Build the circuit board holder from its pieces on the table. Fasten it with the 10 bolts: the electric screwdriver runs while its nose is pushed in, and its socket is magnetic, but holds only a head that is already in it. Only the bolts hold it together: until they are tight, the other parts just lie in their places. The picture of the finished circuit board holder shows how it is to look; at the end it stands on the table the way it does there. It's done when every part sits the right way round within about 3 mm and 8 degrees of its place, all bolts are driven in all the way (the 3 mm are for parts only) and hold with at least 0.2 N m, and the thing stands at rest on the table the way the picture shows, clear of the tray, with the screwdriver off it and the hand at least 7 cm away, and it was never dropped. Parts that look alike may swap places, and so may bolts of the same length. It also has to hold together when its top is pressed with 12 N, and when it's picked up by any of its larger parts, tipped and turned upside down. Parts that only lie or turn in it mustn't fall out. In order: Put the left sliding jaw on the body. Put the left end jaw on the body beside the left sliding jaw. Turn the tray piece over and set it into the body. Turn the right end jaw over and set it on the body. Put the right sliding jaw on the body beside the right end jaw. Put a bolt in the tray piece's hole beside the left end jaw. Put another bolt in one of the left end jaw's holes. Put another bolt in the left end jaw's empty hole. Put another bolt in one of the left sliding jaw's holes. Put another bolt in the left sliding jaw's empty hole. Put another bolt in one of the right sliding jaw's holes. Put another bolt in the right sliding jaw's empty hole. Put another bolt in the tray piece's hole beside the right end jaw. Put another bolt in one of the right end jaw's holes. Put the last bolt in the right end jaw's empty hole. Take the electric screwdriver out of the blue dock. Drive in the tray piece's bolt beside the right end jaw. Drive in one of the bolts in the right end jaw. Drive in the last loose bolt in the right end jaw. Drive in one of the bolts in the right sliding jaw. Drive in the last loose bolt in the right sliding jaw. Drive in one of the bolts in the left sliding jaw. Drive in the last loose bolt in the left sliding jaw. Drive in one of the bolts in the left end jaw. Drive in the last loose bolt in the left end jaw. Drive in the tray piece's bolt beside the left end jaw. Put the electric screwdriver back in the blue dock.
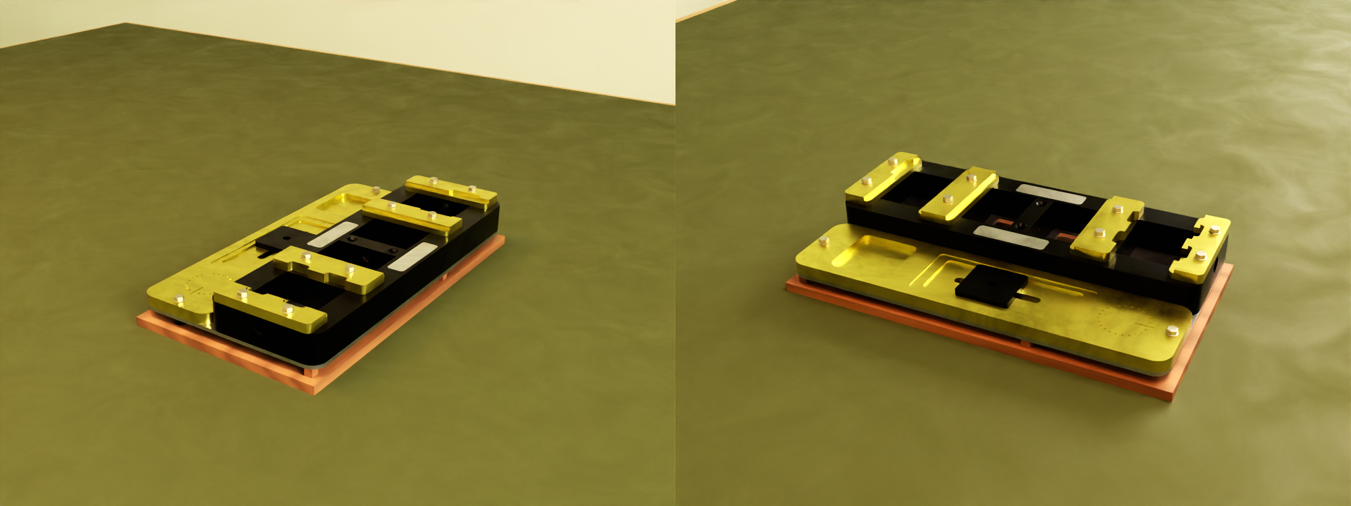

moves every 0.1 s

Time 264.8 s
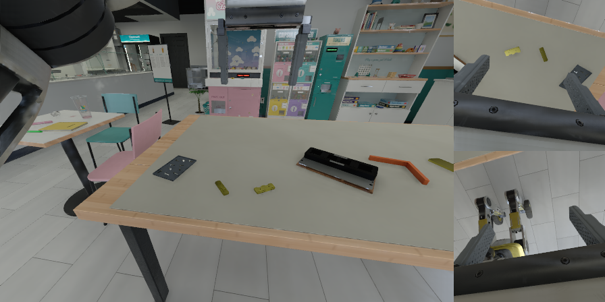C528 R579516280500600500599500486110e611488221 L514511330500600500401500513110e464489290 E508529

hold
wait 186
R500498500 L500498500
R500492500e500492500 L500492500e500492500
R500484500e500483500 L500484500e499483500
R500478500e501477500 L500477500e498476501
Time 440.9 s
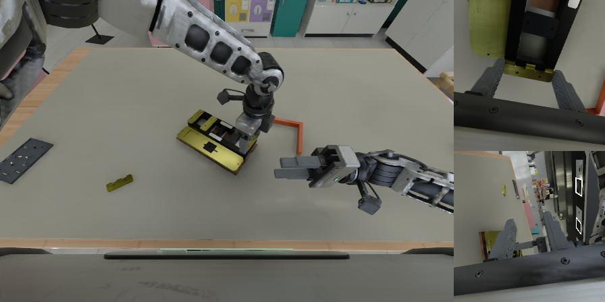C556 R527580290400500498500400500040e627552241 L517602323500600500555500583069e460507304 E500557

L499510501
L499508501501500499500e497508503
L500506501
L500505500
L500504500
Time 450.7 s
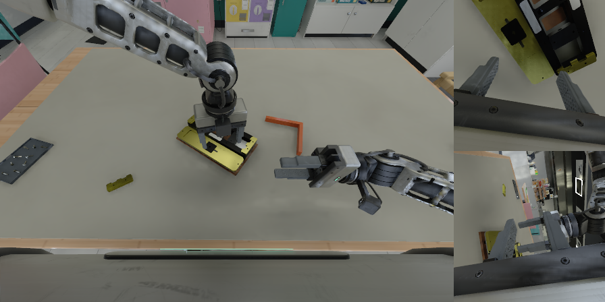C556 R527580290400500498500400500040e627552241 L494595316501600502599499512085e436502303 E500557

L455501487499549501500
L455502486499548501500
L456502486500548501500e458499485
L456501487500549501500
L455502489500549501500e451514478
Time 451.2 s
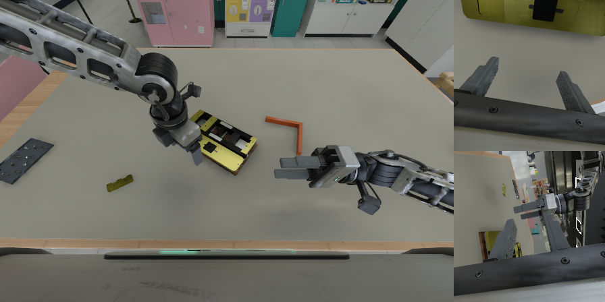C556 R527580290400500498500400500040e626553241 L470595308500600501570501429085e412503295 E500557

L455502489500549501500e446525473
R500500500 L456501488499549501500e449524468
L457500488499549501500e455521464
L457502487500549501500e458523459
L456503486500549500500
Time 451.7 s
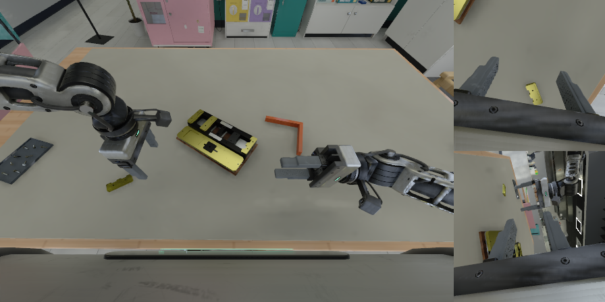C556 R527580290400500498500400500040e627552241 L448596302501600501496501400085e386515276 E500557

L454503486499548501500e466523449
L454502487500548501500
L456502486500547501500
L465501488500540501500
L474501492499530501500
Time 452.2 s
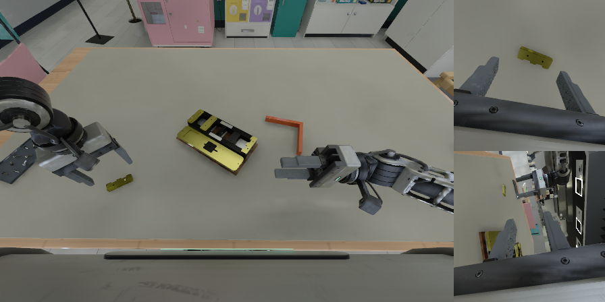C556 R527579290400500498500400500040e627552241 L425597294500600501420501440085e372525248 E500557

L485501497499517500500
L494500499500506500500
hold
hold
hold
hold
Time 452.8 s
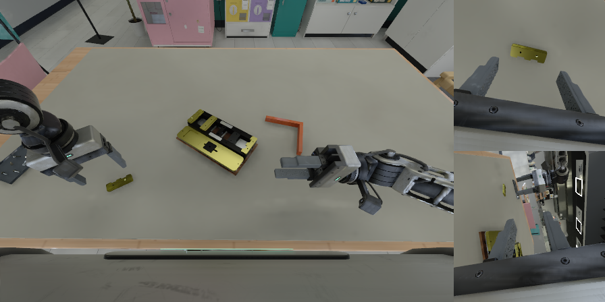C556 R527579290400500498500400500040e627552241 L422597293500600500414500449085e371527243 E500557

hold
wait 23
L500504501
L500513501
L500522500
L501527499
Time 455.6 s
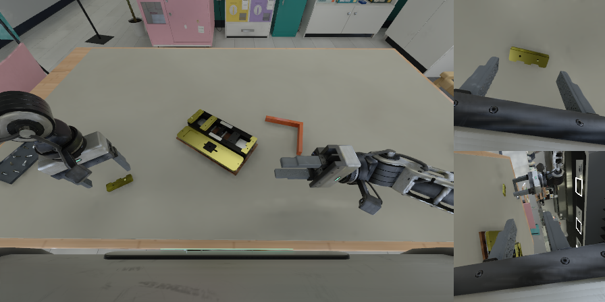C556 R527579290400500498500400500040e627552241 L422603293500600500414500448085e372527245 E500557

L501526499
L500521499500501500500
L500515500
L500513500
L500512500
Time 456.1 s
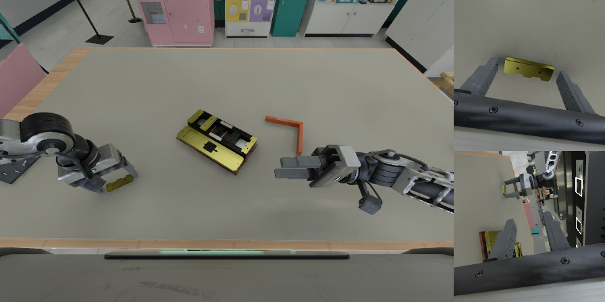C556 R527580289400500498500400500040e627552241 L422613293500600500414500449085e373528250 E500557

hold
hold
hold
L500500500
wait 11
L500500500500500500472
hold
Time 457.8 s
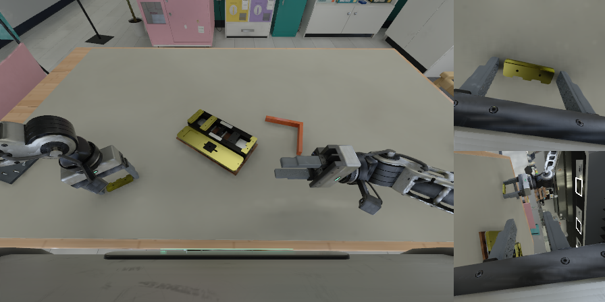C556 R527580290400500498500400500040e627552241 L422614293500600500414500449074e373528250 E500557

hold
hold
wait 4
L500495500
L500484500
L502472501
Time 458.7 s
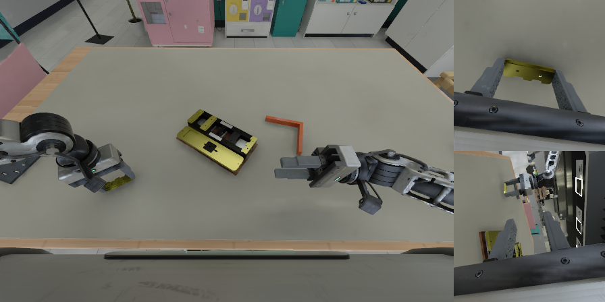C556 R527580289400500498500400500040e627552241 L422611293500600500414500449069e372528249 E500557

L507464503500499500500
L514466507500490500500
L523478511499472500500
L530488514499459500500
L536493516500454500500
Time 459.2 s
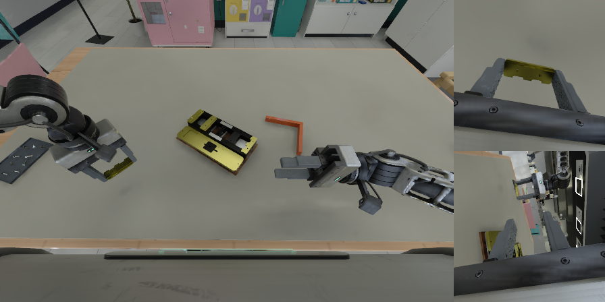C556 R527580289400500498500400500040e627552241 L431597298500600500437500422069e375524257 E500557

L540495518501453500500
L541497518500453500500
L541497518500453499500
L542496517501453499500
L542496517501453500500
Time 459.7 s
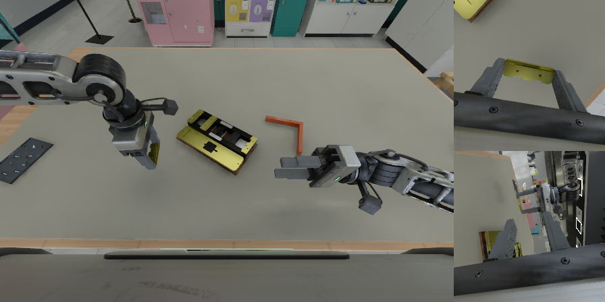C556 R527579290400500498500400500040e627552241 L453595308500600500519500402069e388522281 E500557

L541498518500453500500
L541498518501452499500
L542497518501452499500
L542496518501453500500e539498525
L542497519500453500500
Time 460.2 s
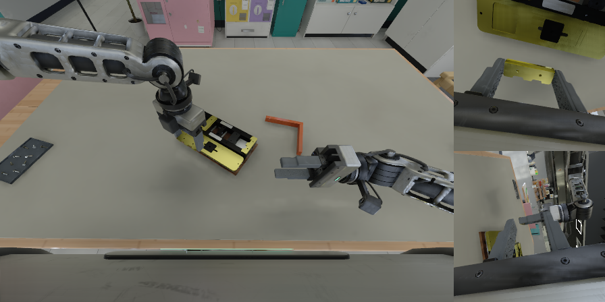C556 R527580290400500498500400500040e627552241 L476594318500600500588500452069e408523298 E500557

L541497519500453499500
L540498518500453499500
L539498517501453500500
L536499515501454500500
L531503513501456500500e532500507
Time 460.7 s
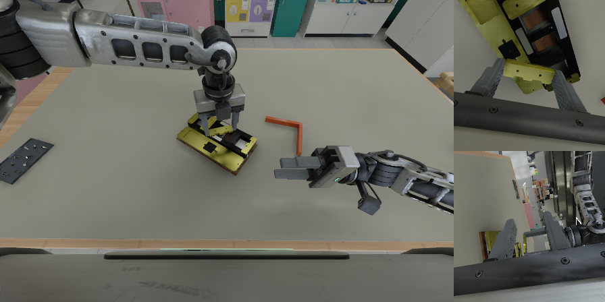C556 R527580289400500498500400500040e627553241 L497593327500600500593500536069e429524306 E500557

Re500500500 L525509511501459499500
L517515508501464499500e519507502
L508520503500472500500
L502514502500481500500
L500508500
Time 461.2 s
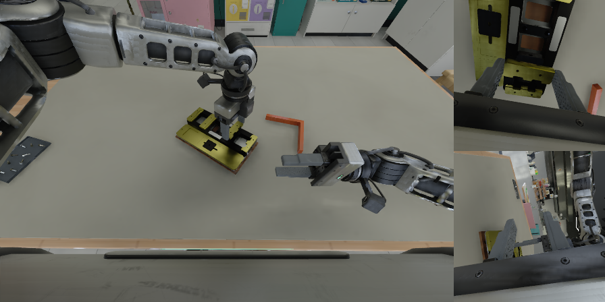C556 R527577290400500498500400500040e627551241 L504598331500600500557500582069e439525308 E500557

hold
L500500499500500500500
hold
hold
hold
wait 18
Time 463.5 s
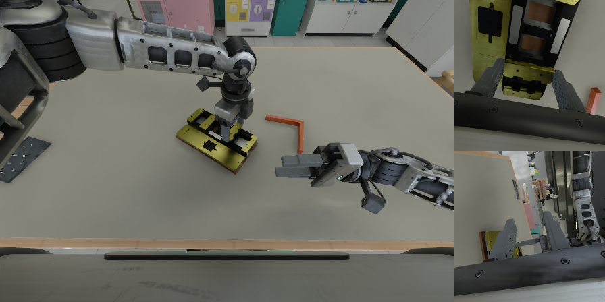C556 R527578290400500498500400500040e627551241 L504599331500600500556500583069e438526308 E500557

L500503501
L500508501
L501511500
L501510500
L500507500
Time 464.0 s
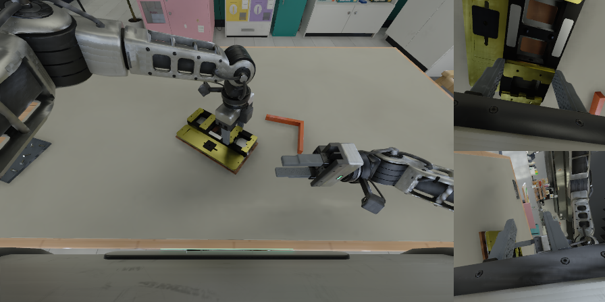C556 R527578290400500498500400500040e627551241 L505603331500600500556500583069e439528308 E500557

L499505500
L499503500
L500503500
hold
L499502500
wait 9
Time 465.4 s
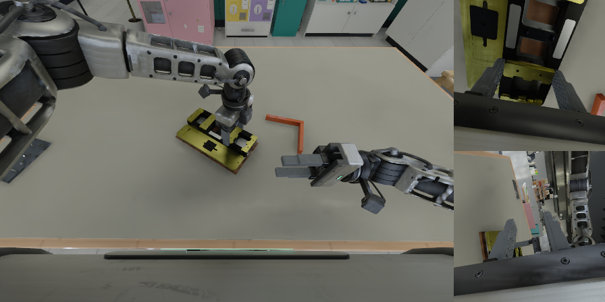C556 R527578290400500498500400500040e627551241 L505604331500600500556500583069e439529308 E500557

hold
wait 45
L499502500500500500514
L499502500500500500510
hold
hold
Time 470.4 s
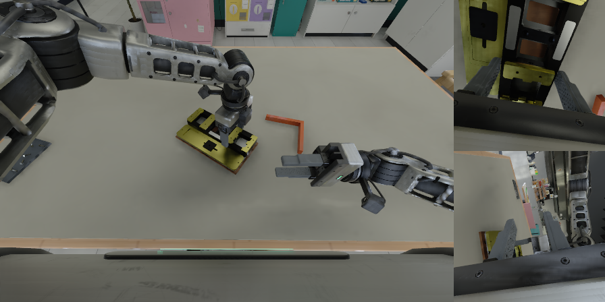C556 R527578289400500498500400500040e627551241 L504605331500600500556500583080e439529308 E500557

R497494501 L500497500
R492485503 L500493500
R486475505 L500487500
R481466508 L499482500
R477462509 L499480500
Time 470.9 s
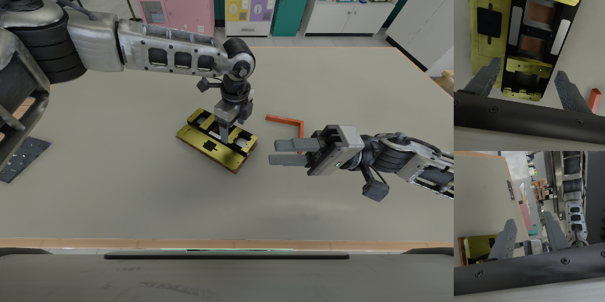C556 R520566292400500498500400500040e627551243 L504598331500600501556500583079e438526308 E500557

R477463507 L500480500
R481468505 L501484500
R486476504 L501489500
R492486503 L500494500
R497494501
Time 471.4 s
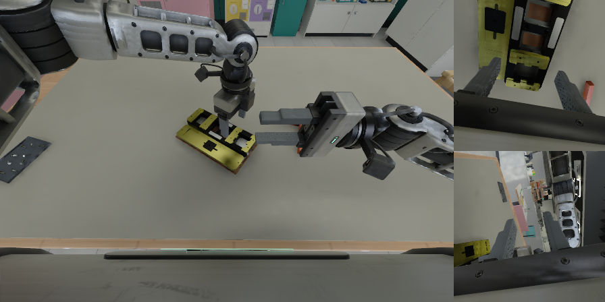C556 R513553294400500498500400500040e625553251 L504592331500600500556500583079e438522307 E500557

hold
hold
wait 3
B496500500
B486500500
B473500500
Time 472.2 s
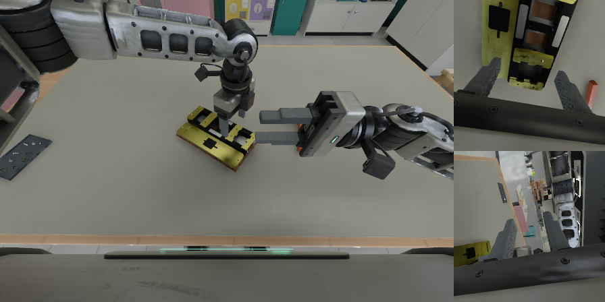C556 R513553294400500498500400500040e625553252 L504592331500600500556500583079e438522308 E500557

B461500500
B451500501
B444500501
B438500501
B436500500
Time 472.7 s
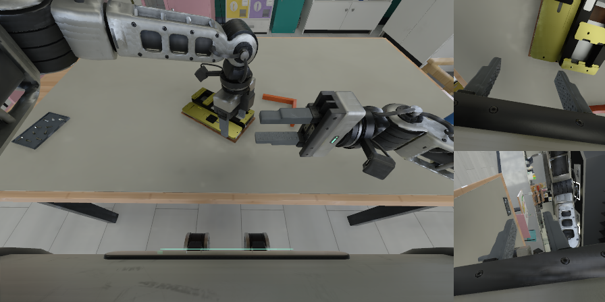C556 R513553294400500498500400500040e625553255 L504592331500600500556500583079e438522311 E500557

B436500500
B438500500
B443500501
B451500501
B461500500
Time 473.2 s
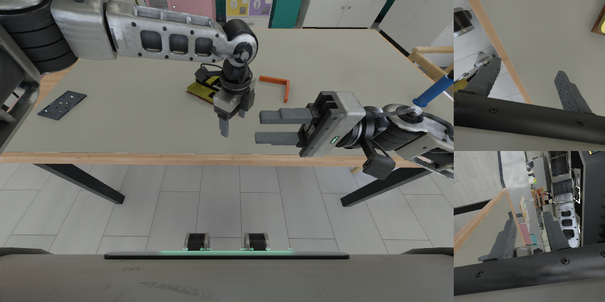C556 R513553294400500498500400500040e625553254 L504592331500600501556499583079e438522310 E500557

L500501501500500500500 B473500500
B485500500
R499500502 B497500503
R497500502500499500500 L497500501500499500500 B506500512
R493501502500497500500 L490500501500497500500 B512500526
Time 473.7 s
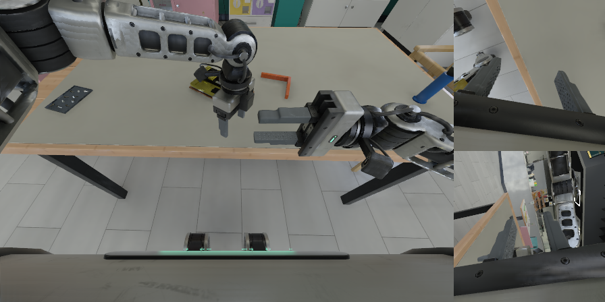C556 R512553294400500497500400500040e625553250 L503592331500600501555499584079e438522307 E500557

R489501502500496500500 L482500501500495500500 B518501540
R486500502500495500500 L479501501500495500500 B523501552
R486500503500494500500 L479501501499495500500 B527501562
R488500502500495500500 L481501500499495500500 B530502569
R490500500500496500500 L485500499500496500500 B533502573
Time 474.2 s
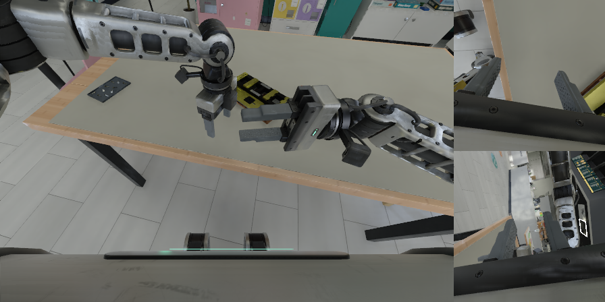C556 R505553295401500488500400500040e620559255 L493592331500600501547499588079e430522306 E500557

R492500500500497500500 L489500499500497500500 B533502574
L494500499 B532502573
L499500499 B530503568
R502500500500501500500 L504500500500501500500 B527502559
R506500500500503500500 L510500501500503500500 B522501548
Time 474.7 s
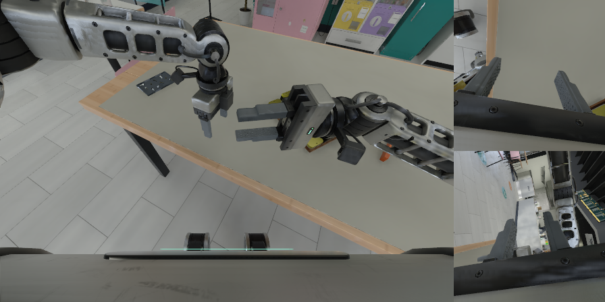C556 R504553295401500487500400500040e619560259 L492592331500600500546499589079e427521305 E500557

R511499498500504500500 L515499500500504500500 B516500536
R513499498500505500500 L518499500500505500500 B509500523
R514500498500506500500 L521500500500506500500 B504500508
R515500497500506500500 L524500499500506501500 B504500493
R516500497500507500500 L526500499501506500500 B509500478
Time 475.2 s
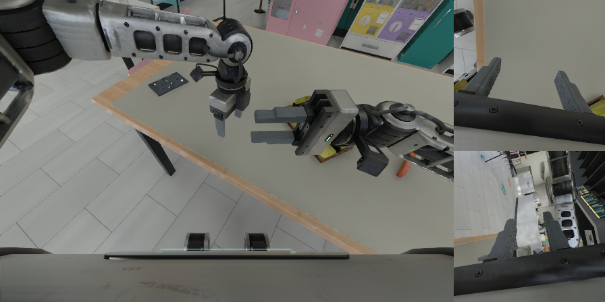C556 R512553294400500497500400500040e623555254 L503592331500600500555500584079e435523306 E500557

R517500498500507500500 L526500499501507500500 B516500464
R516500498500506500500 L524500499500507500500 B522499451
R515500497500506500500 L523500498500506500500 B527499441
R513501497500506500500 L520500498500505500500 B531498433
R510500497500504500500 L516500498500504500500 B533498428
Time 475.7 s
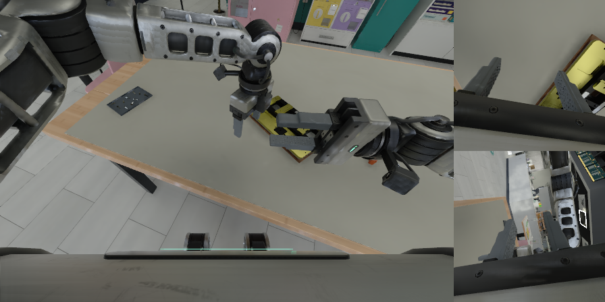C556 R519553293400501509499400500040e628543245 L515592330500600501564500577079e445524304 E500557

R507500498500503501500 L512501498500503500500 B533498426
R504500498e502485498 L507500499500502500500 B532498427
B531498431
R499500501500499500500 L497500501 B528498438
R496501502500498500500 L493501501500498500500 B523498447
